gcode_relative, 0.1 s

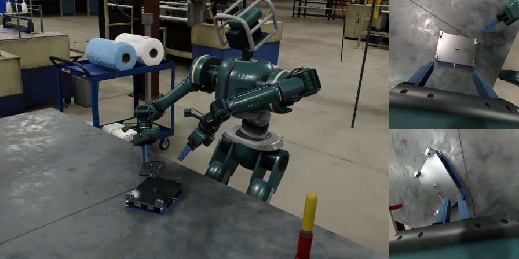R 499 -119 104, 33 49 -81, 1 -86 -51, 17. L 523 139 231, 19 -52 -83, -94 -35 0, 90. Base. Camera 1497 1092 816, -68 -65 -34, -70 72 3

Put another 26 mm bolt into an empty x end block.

T1 G91 G1 X-15.4 Y-10.3 Z-3.5 A-1.0 B4.6 C-3.5 S12.0
